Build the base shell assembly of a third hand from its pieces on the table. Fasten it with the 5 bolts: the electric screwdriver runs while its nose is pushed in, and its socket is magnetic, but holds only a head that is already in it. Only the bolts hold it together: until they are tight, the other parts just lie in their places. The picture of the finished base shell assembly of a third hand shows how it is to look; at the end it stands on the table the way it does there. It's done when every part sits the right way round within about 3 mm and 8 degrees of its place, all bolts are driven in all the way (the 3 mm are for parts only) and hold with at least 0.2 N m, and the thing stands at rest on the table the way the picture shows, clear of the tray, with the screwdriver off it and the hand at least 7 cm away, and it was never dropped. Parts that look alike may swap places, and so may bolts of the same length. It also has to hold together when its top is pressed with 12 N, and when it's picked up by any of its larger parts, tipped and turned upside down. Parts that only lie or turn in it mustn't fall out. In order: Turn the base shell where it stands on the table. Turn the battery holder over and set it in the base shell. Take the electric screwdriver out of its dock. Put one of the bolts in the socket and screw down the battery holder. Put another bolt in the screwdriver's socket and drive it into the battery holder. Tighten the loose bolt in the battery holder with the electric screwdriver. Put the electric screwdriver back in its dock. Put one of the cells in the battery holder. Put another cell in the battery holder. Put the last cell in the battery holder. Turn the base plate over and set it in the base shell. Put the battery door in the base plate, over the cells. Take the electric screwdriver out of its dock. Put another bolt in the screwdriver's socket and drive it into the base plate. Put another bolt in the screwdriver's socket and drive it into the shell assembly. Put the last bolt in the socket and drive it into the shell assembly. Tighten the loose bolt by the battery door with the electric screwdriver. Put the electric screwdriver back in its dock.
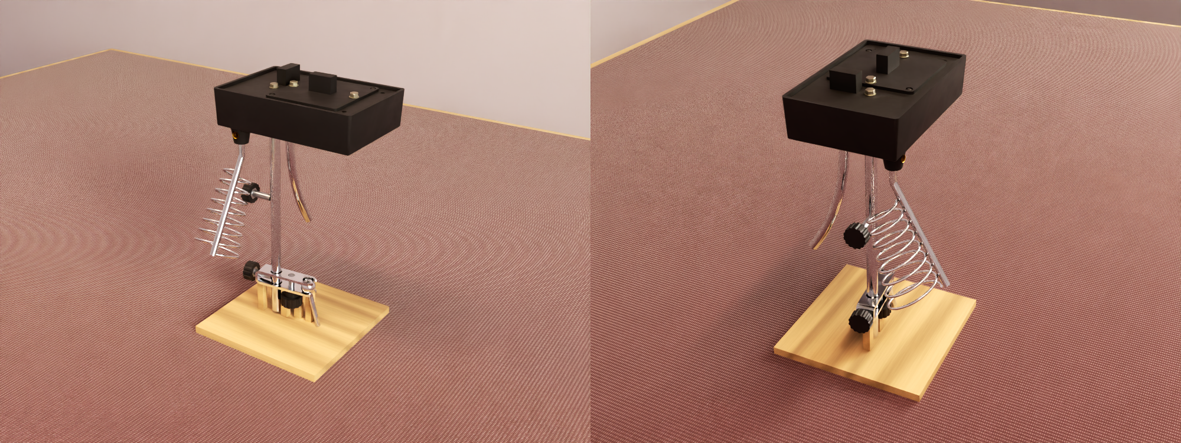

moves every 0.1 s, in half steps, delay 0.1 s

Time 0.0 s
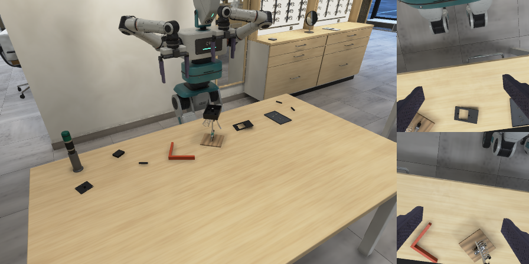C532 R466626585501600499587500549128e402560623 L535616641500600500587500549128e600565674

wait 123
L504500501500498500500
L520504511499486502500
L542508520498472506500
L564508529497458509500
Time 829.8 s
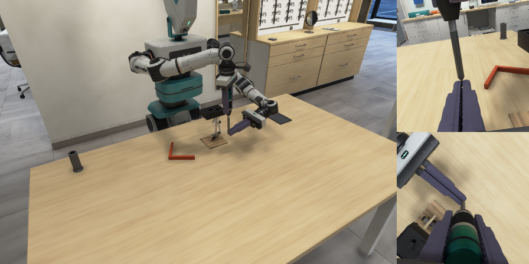C532 R532637508503600502456503410034e456590518 L532666510416525452451500587002e564648613

R506500502496524505500
R500500500499534502500
R498500499500538500500
R500500500500538500500
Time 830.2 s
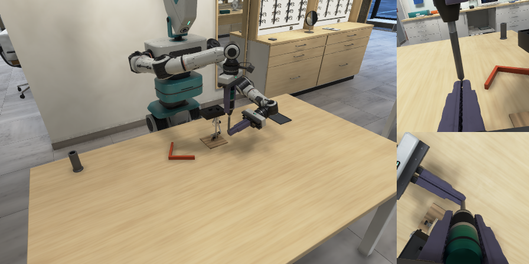C532 R532637508498600500439499421034e461589522 L532666510416525452451500587002e564648613

R502500501500538500500
R502500501500538500500
R500500500498538499500
R499498502498538499500
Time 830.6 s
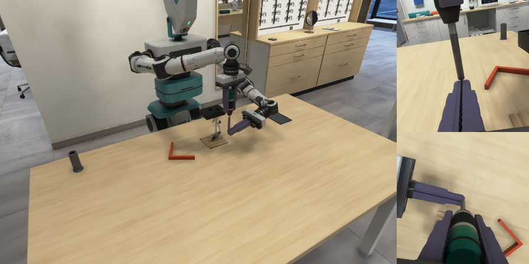C532 R532637508499600500417499445034e461589522 L532666510416524452451500587001e564648613

R499498502500538500500
R500498500500538500500
R500500500500538500500
R499500502500538500500
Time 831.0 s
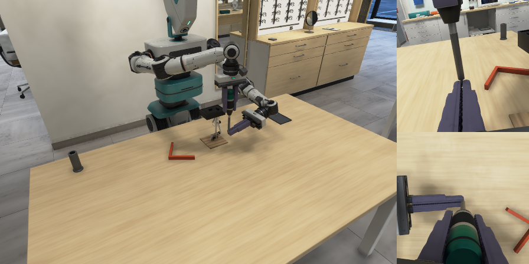C532 R532637509499600501405500468034e460589521 L532666510416524452451500587002e564648613

R499500502500538500500
R500498500499538502500
R500498500499538502500
R500498500500538500500
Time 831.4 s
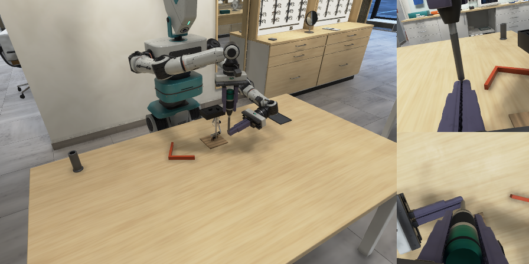C532 R531637509499600501400499497034e460589521 L532666510415524452451500587002e564648613

R498498499500536500500
R500498500500538500500
R500498500499538502500
R500498500499530502500
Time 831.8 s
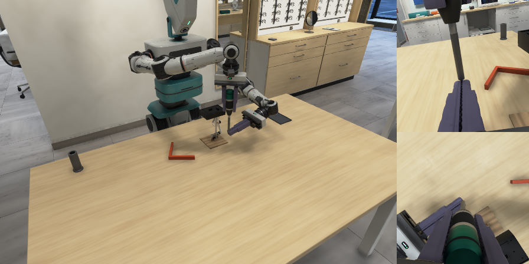C532 R531637509500600501404500526034e460589521 L532666510416524452451500587001e564648613

R500500500500514500500
R499500502500504500500
hold
hold
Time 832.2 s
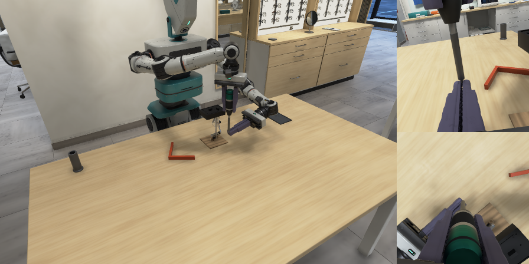C532 R531637510500600501407500536034e460589521 L532666510415524452451500587002e564648613

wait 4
L500500500500500500514
L500500500500500500506
hold
R500498500
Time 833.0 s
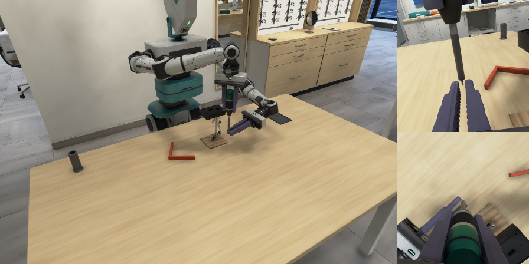C532 R531637510500600501407500536034e460589521 L532666510416524452451500587016e564648613

hold
hold
hold
R500494500
R500490500
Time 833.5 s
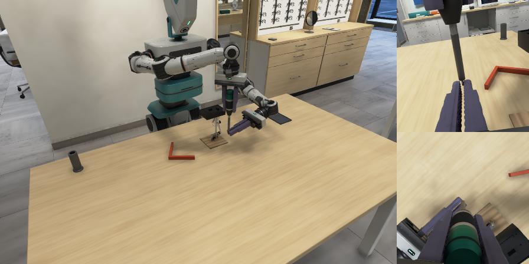C532 R531638510500600501407500536034e460589521 L532666510416524452451500587005e564648613

R499486502
R499482502
R500482500
R500482500
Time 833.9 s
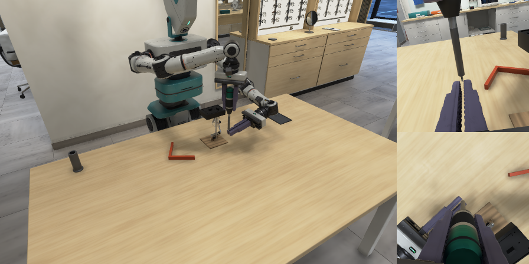C532 R531635510500600501407500536034e461587522 L532666510416524452451500587005e564648613

R500486500e499484502
R500490500
hold
hold
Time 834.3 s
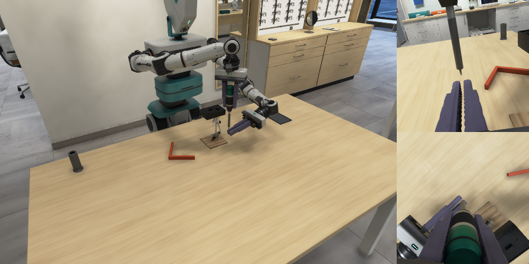C532 R531632510500600501407500536034e461585522 L532666510416524452451500587005e564647613

hold
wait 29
R499496502 L502500501500500500504
R498482506500496500500 L511496510
R497464509500492500500e498470508 L527490521500500500524
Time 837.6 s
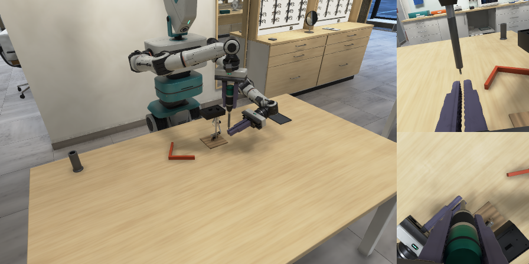C532 R531632510500600501407500536034e461585522 L532667510416524452451500587005e564647613

R491450528500478500500e487452508 L538486544
R482444549500464500500e475442505 L545482563499500502527
R476444561500454500500e471444505 L544480578499500504500
R474446565500448500500e472446508 L543480581497500503527
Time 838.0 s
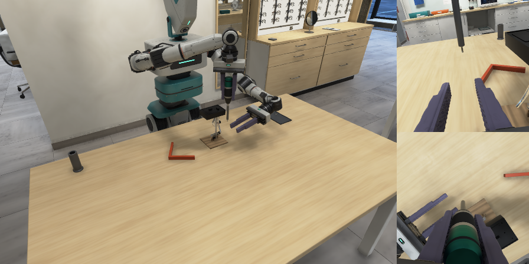C532 R529623515500600501402500520034e458576524 L540664519416524452451500587051e569649621

R474458573500446500500e473450510 L530482581499502504500
R472474579502448501500 L512478578499502504515
R469494580501450503500 L488478568499502504500
R471506575502452501500e485494493 L466476558496500505507
